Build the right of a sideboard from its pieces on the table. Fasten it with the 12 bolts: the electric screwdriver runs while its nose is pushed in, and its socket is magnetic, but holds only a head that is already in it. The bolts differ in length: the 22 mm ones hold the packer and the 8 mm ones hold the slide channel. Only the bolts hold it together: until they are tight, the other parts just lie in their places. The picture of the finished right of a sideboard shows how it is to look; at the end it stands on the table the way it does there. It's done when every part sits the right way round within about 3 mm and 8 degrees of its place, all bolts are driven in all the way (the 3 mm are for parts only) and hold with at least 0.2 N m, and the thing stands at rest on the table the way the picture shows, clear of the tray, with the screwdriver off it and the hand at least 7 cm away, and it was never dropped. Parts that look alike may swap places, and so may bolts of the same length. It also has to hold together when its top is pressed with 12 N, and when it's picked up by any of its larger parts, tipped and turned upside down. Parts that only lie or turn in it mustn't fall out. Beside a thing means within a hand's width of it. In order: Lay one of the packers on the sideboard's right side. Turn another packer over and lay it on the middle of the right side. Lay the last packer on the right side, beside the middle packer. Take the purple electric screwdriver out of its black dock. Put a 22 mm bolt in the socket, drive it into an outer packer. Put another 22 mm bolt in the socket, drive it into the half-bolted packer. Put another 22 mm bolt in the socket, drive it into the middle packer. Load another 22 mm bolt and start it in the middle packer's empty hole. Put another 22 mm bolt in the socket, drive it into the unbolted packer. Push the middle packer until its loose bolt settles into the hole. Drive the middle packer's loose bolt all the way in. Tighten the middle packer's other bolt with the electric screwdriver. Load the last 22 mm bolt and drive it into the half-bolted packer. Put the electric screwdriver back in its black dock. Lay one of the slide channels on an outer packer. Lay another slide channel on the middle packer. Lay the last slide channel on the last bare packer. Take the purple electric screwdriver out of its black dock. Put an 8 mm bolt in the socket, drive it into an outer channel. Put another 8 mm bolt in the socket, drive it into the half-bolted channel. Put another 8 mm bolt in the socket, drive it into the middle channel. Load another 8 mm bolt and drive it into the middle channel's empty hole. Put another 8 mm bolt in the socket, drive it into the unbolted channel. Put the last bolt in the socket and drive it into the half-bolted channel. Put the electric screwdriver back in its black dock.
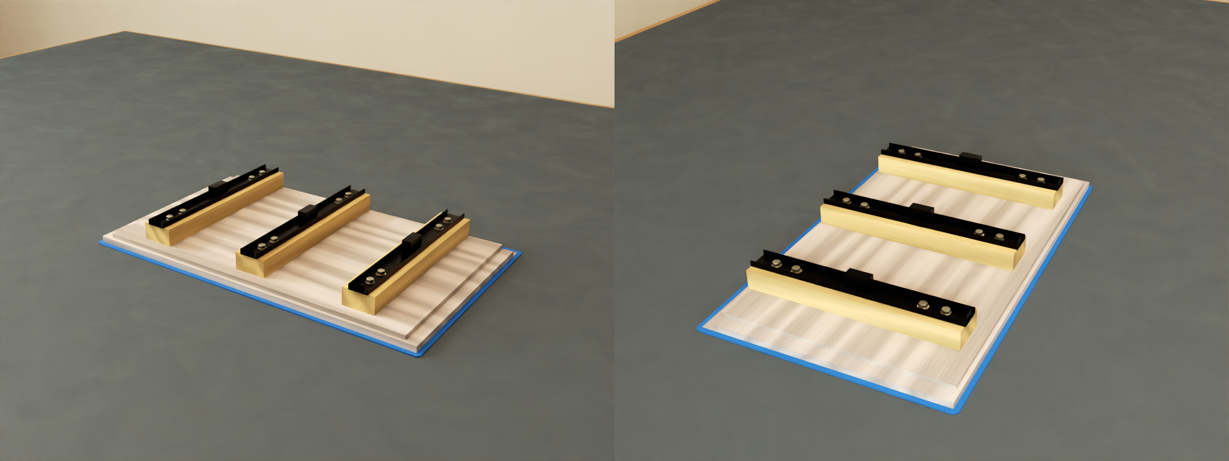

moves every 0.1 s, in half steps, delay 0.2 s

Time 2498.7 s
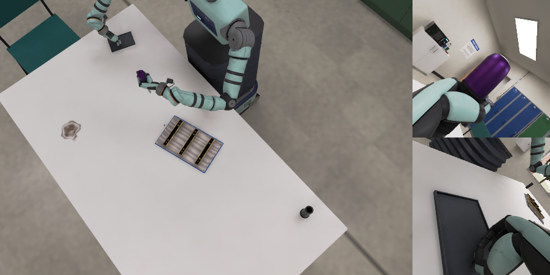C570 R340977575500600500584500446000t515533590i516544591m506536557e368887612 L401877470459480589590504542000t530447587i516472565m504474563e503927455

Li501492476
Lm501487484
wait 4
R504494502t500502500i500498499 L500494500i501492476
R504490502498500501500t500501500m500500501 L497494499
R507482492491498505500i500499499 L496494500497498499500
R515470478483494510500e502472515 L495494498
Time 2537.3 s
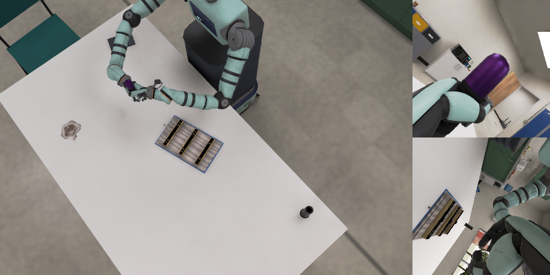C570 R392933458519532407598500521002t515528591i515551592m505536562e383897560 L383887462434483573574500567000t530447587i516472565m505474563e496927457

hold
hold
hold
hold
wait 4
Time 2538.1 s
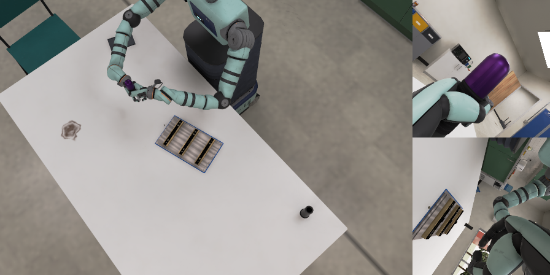C570 R392933458519532407598500521002t515528591i515551592m505536562e383897560 L383887462434483573574500567000t530447587i516472565m505474563e496927457

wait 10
R500494521 L504488502
R495492544e473490541 L504478500
R514492554 L524482489497498499500
R545494551 L555496471497494499500
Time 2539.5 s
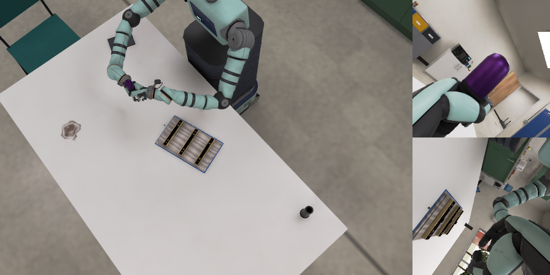C570 R392933460519532407598500520002t515528591i515551592m505536562e379896565 L383886462434483573574500567000t530447587i516472565m505474563e496926456

R574496541 L578512458497492499500m500487483
R593498535 L584520450497492499500e578514495
R574500525 L585522447497492499500
R532498512 L586522449497492499500
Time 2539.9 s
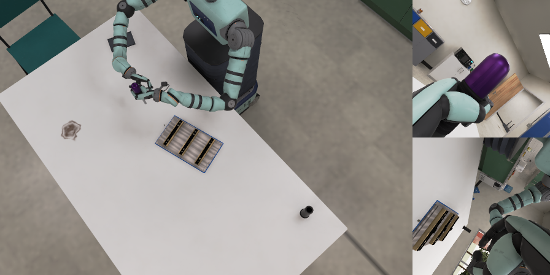C570 R403933470519532407598500520002t515528591i515551592m505536562e373895576 L395888454430484570570501571000t530447587i516472565m505474563e511928454

L586524449497490499500
L584524450496490500500
L585522454496492500500
L587524458497492499500
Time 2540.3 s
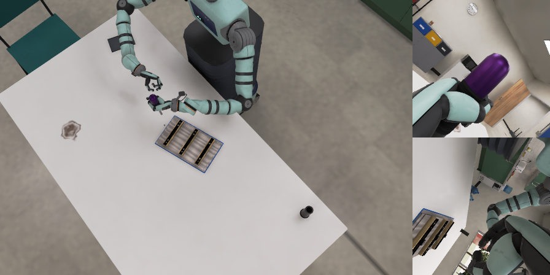C570 R410933472519532407598500520002t515528591i515551592m505536562e373896577 L414894441425485564565502576000t530447587i516472565m504474563e529930456

L587524460497490499500
L588522461497488499500
L589528466496488500500
L586534470496488500500
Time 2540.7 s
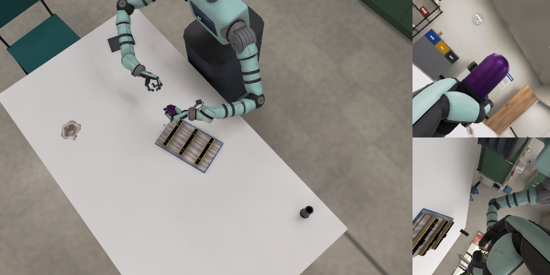C570 R410933472519532407598500521002t515528591i515551592m505536562e373896577 L434900430420487558558503581000t530447587i516472565m504474563e544935463

L587540476496486500500
L589544482496484500500
L585548488496482500500
L578550495495482498500
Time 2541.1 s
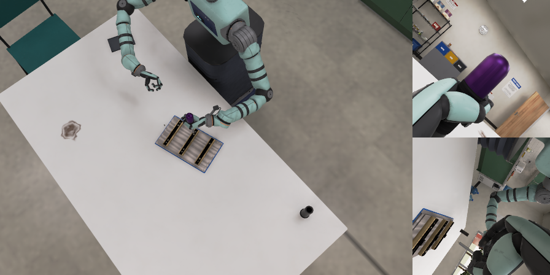C570 R410933472519532407598500521002t515528591i515551592m505536562e373896577 L453909423414488549549506587000t530447587i516472565m504474563e553941476

L559548499497488499500m500486484
L533548502499494498500
L513540502499498498500
L505528502
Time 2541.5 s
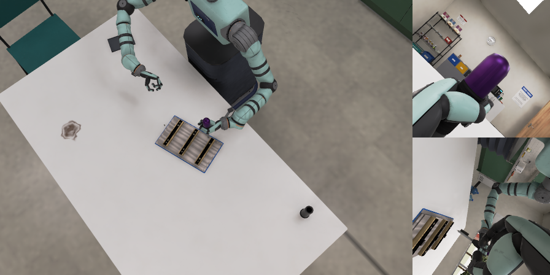C570 R410933472519532407598500521002t515528591i515551592m505536562e373896577 L468920421409489540539508592000t530447587i516472565m504474563e556946488

L502514503
L500502504
hold
hold
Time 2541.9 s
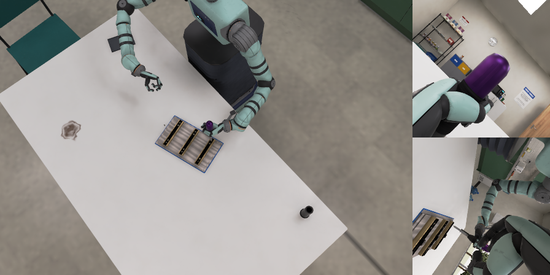C570 R410933472519532407598500521002t515528591i515551592m505536562e373896576 L469926421409489539538508592000t530447587i516472565m504474563e555948490

hold
hold
hold
hold
Lm501486484
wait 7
Lm500486484
hold
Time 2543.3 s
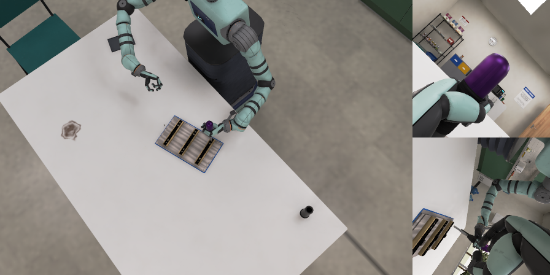C570 R410933472519532407598500521002t515528591i515551592m505536562e373896577 L469927421409489539539508592000t530447587i516472565m505474563e555948490

hold
hold
hold
hold
hold
Lm499486484
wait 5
Lm501486484
hold
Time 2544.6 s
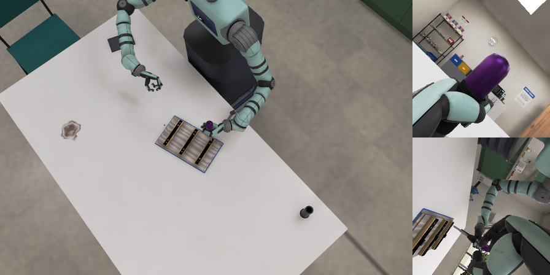C570 R410933472519532407598500521002t515528591i515551592m505536562e373896577 L469927421409489539539508592000t530447587i516472565m504474563e555948490

hold
hold
hold
hold
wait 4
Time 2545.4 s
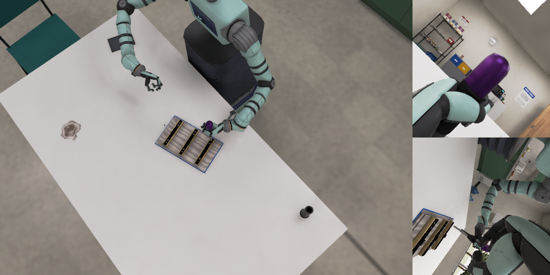C570 R410933472519532407598500521002t515528591i515551592m505536562e373896577 L469927421409489539539508592000t530447587i516472565m505474563e555948490

hold
hold
hold
hold
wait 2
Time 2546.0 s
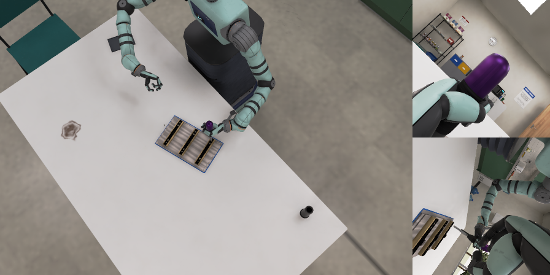C570 R410933472519532407598500521002t515528591i515551592m505536562e373896577 L469927421409489539539508592000t530447587i516472565m505474563e555948490

hold
Lm500486484
hold
hold
hold
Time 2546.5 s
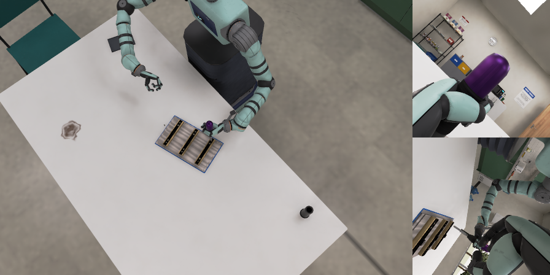C570 R410933472519532407598500521002t515528591i515551592m505536562e373896577 L469927421409489539539508592000t530447587i516472565m505474563e555948490

hold
hold
hold
hold
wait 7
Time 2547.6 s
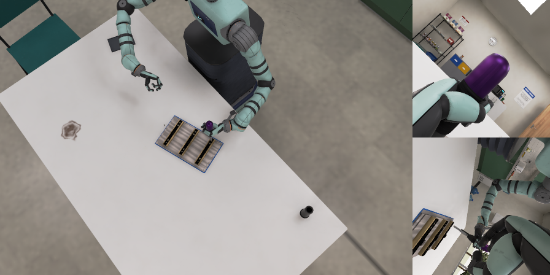C570 R410933472519532407598500521002t515528591i515551592m505536562e373896577 L469927421409489539539508592000t530447587i516472565m505474563e555948490

hold
hold
hold
hold
hold
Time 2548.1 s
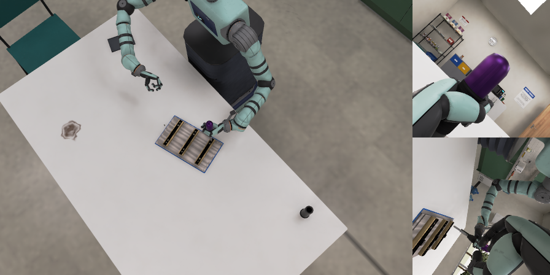C570 R410933472519532407598500521002t515528591i515551592m505536562e373896577 L469927421409489539539508592000t530447587i516472565m505474563e555948490

hold
hold
hold
hold
hold
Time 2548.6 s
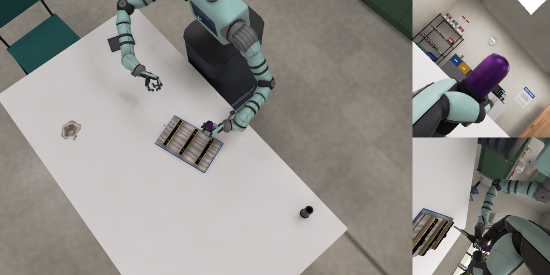C570 R410933472519532407598500521002t515528591i515551592m505536562e373896577 L469927421409489539539508592000t530447587i516472565m505474563e555948490

hold
Lm499486484
hold
hold
hold
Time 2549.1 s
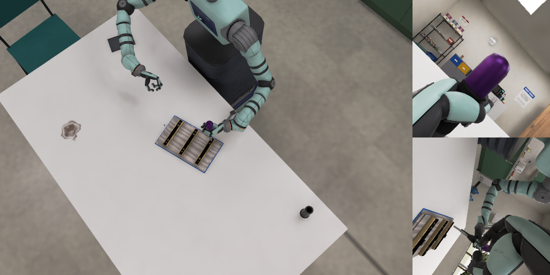C570 R410933472519532407598500521002t515528591i515551592m505536562e373896577 L469927421409489539539508592000t530447587i516472565m504474563e555948490

hold
Lm501486484
L501500502
L503504501
L502504503
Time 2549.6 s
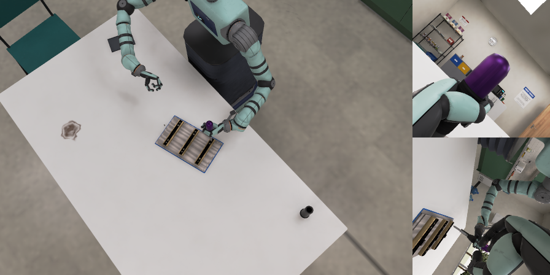C570 R410933472519532407598500521002t515528591i515551592m505536562e373896577 L469927421409489539539508592000t530447587i516472565m504474563e555948490

L501504506
L503502505
L502498503
L500498504
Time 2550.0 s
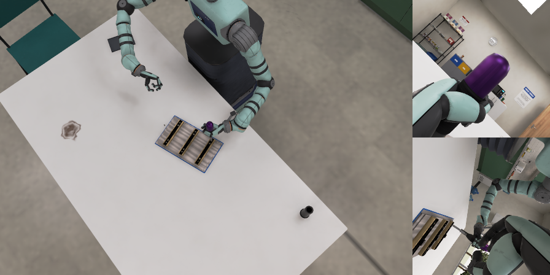C570 R410933472519532407598500521002t515528591i515551592m505536562e373896577 L470929421409489539538508592000t530447587i516472565m505474563e554949491

L500498504
hold
hold
hold
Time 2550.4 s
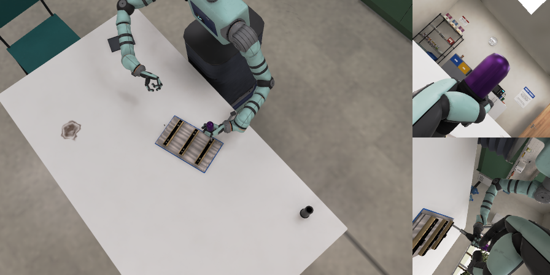C570 R410933472519532407598500521002t515528591i515551592m505536562e373896577 L470929421409489539539508592000t530447587i516472565m505474563e554949492

hold
hold
hold
hold
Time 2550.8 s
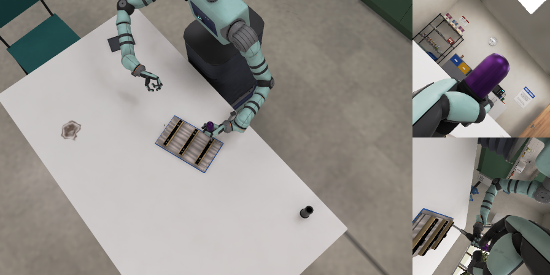C570 R410933472519532407598500521002t515528591i515551592m505536562e373896577 L470929421409489539539508592000t530447587i516472565m505474563e554949492

hold
hold
hold
hold
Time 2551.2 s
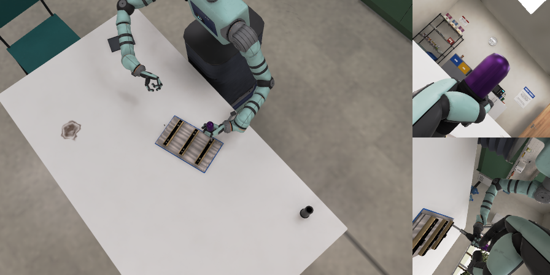C570 R410933472519532407598500521002t515528591i515551592m505536562e373896577 L470929421409489539539508592000t530447587i516472565m505474563e554949492

hold
hold
hold
hold
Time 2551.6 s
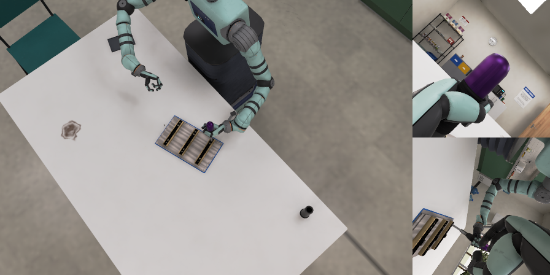C570 R410933472519532407598500521002t515528591i515551592m505536562e373896577 L470929421409489539539508592000t530447587i516472565m505474563e554949492

hold
hold
hold
hold
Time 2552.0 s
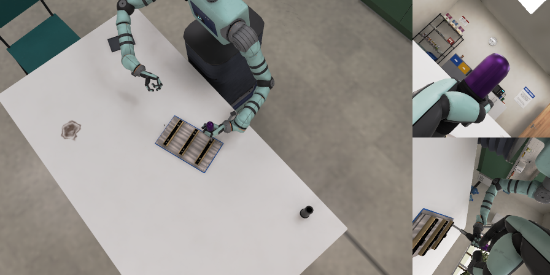C570 R410933472519532407598500521002t515528591i515551592m505536562e373896577 L470929421409489539539508592000t530447587i516472565m505474563e554949492

hold
hold
hold
hold
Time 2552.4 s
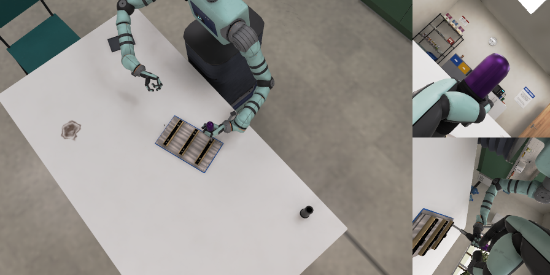C570 R410933472519532407598500521002t515528591i515551592m505536562e373896577 L470929421409489539539508592000t530447587i516472565m505474563e554949492

hold
hold
hold
hold
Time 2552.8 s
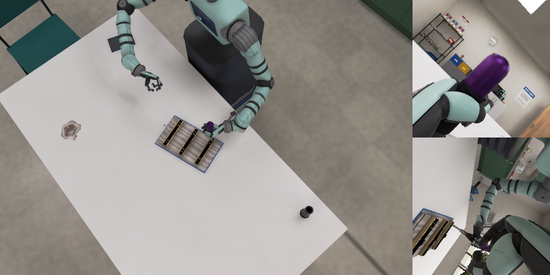C570 R410933472519532407598500521002t515528591i515551592m505536562e373896577 L470929421409489539539508592000t530447587i516472565m505474563e554949492

hold
hold
hold
hold
